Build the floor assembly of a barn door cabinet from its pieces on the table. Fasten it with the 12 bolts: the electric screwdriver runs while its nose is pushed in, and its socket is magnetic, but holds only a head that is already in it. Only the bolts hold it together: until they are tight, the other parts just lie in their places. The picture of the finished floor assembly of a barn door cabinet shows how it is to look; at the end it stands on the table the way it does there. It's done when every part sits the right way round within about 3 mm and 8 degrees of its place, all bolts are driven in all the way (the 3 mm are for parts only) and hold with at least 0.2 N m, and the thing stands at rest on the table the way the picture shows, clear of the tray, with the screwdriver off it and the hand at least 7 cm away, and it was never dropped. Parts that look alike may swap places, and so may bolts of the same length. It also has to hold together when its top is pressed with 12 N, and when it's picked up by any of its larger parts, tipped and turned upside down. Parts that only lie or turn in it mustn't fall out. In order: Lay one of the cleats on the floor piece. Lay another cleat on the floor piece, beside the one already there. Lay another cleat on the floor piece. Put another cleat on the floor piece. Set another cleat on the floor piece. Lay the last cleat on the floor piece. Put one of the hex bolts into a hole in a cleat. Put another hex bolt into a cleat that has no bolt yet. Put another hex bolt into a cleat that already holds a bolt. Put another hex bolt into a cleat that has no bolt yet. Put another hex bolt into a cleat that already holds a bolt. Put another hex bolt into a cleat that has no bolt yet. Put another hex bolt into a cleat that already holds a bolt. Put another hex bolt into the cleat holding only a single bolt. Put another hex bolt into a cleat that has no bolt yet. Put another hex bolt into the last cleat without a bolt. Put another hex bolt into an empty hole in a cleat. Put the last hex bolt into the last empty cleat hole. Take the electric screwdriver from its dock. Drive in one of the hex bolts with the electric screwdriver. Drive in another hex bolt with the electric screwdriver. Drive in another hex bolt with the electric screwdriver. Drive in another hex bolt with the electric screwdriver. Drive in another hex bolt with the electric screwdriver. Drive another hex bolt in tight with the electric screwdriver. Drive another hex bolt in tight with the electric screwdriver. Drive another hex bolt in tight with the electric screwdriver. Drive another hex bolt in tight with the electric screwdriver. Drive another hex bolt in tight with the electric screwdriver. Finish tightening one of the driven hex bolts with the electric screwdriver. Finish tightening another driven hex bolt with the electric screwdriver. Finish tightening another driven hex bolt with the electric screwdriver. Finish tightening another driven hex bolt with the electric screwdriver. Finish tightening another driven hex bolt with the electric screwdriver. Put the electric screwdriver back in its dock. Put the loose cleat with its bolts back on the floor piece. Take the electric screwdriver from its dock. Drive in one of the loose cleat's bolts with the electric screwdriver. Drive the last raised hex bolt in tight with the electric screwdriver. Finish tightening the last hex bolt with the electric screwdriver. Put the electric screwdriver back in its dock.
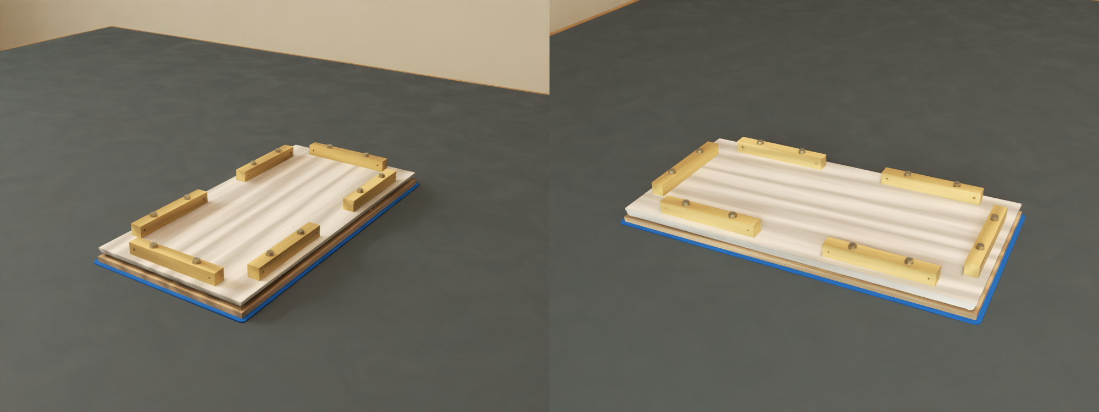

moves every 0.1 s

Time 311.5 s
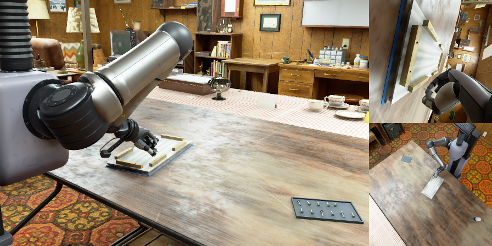C516 R479594505573568499499502600000t515533590i516544592m506537559r492534553e492507455

R498502499502501488500
R496504499502501482500
R495504500502501478500
R496505500502501477500
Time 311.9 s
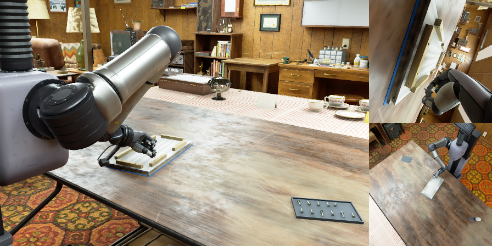C516 R479594505585553499500501600000t515533590i516544592m506537559r492534553e486509462

R496504500502501478500e470520526
R496503500502501483500
hold
hold
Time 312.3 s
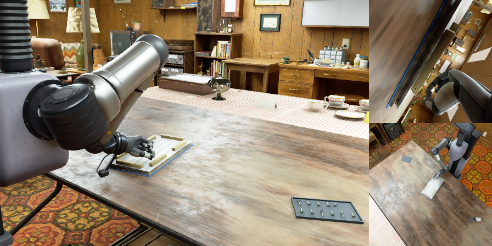C516 R478595505593538499501499600000t515533590i516544592m506536559r492534553e478514469

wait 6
R500499500
hold
hold
hold
Rt499501499
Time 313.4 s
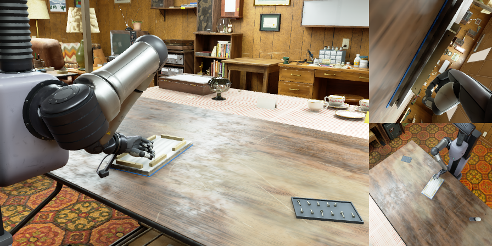C516 R478595505593537499501499600000t515533590i516544592m506536559r492534553e478515469

hold
hold
hold
hold
hold
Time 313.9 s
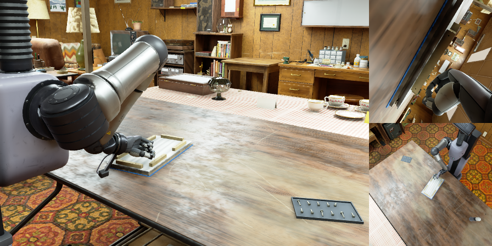C516 R478595505593537499501499600000t514533590i516544592m506536559r492534553e478515469

hold
hold
Rt501502499
hold
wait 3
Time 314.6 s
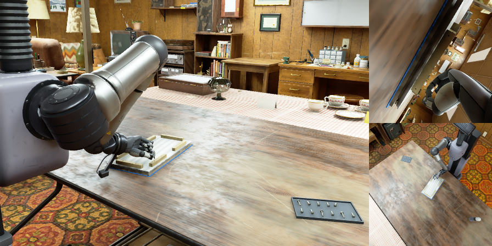C516 R478595505593537499501499600000t514533590i516544592m506536559r492534553e478515469

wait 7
R500501500
hold
R500503500
R500503500
R500504500
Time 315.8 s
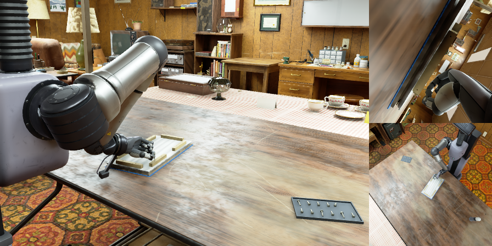C516 R478596505593537499501499600000t514533590i516544592m506536559r492534553e477515469

R500504500
R499504500
R499503500
R499502500t500501500
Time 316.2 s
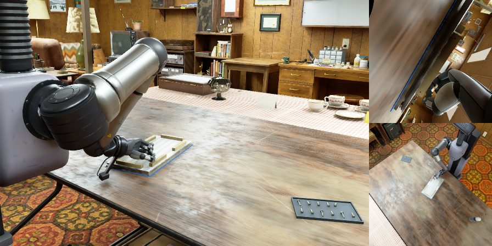C516 R478597505593537499501499600000t515534590i516544592m506536559r492534553e477516470

hold
hold
hold
hold
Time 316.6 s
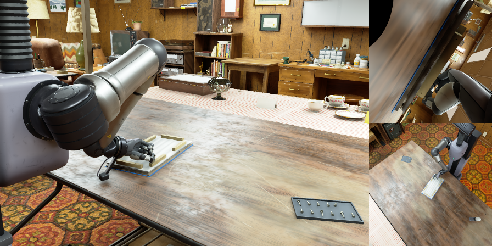C516 R478597505593537499501499600000t515534590i516543592m505536559r492534553e477516470

hold
hold
hold
hold
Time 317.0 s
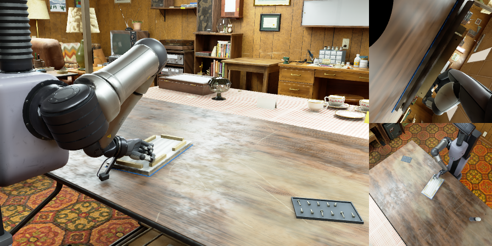C516 R478597505593537499501499600000t515534590i516544592m505536559r492534553e477516470

hold
Ri500499500
Rt500499500i500501500
Rt500497500i500503500
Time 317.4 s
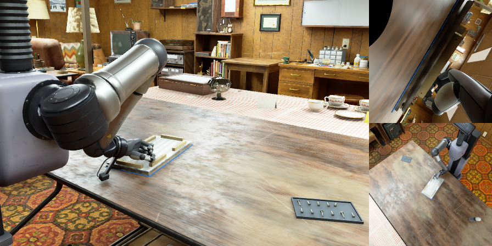C516 R478597505593537499501499600000t515533590i516544592m505536559r492534553e477516470

Rt500496500i499504500
Rt500496500i499506500m500500501r500500501
Rm500500502r500500502
Rm500500503
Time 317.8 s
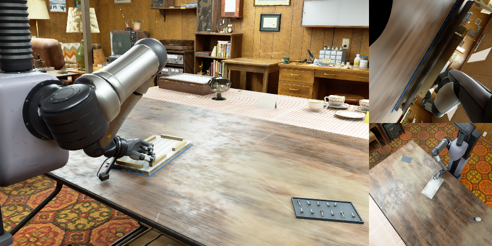C516 R478597505593537499501499600001t514529590i515550592m505536560r492534554e477516470

Rr500500502
hold
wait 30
R499499499500500501500
R497496500500500503500
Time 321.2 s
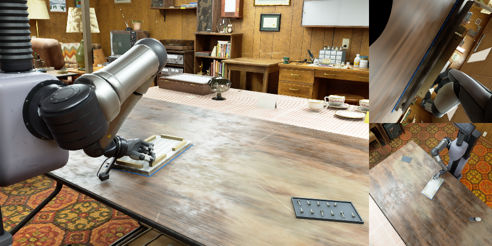C516 R478597505593538499501499600002t514529590i515550592m505536562r492534555e477516470

R495492500500500506500
R494485500500500511500
R495481499501501516500
R497479498501503519500
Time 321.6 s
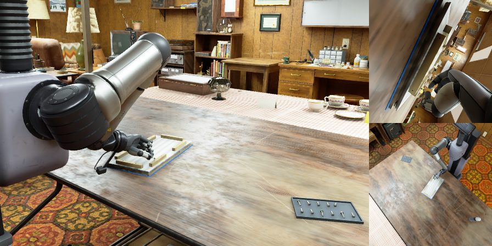C516 R477594505589546499501499600002t514529590i515550592m505536562r492534555e480512466

R501480497502507520500t500501500i500498499
R506483497502512518500t501504499i501496498m500500499r500500499
R512487495502516516500t501508497i501493497m500500497r500500497
R519491492502519515500t501509496i501492496
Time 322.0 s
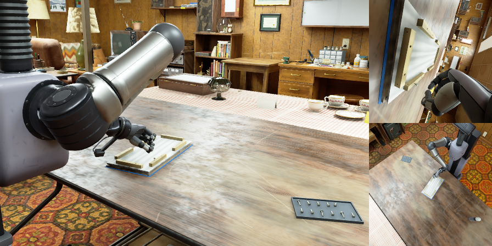C516 R478589503577563492512498599000t515532589i516546590m505537561r492534554e488507458

R526494489503520514500t499498502i499502502m500500502r500500501e528500474
R532496485504521514500t499495502m500500502
R538497481504521513500i499504502
R544498478505521513500m500500501
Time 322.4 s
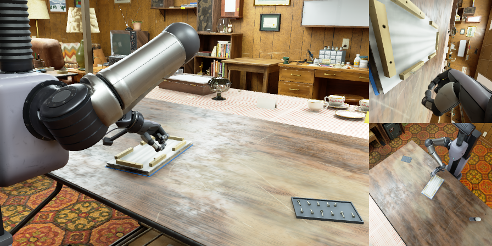C516 R486588499563575479534498594000t514531590i515548592m506536562r492534555e497507450

R550499474506521512500
R555500471506521512500e534506446
R558501470507520511500
R560502469507520511500
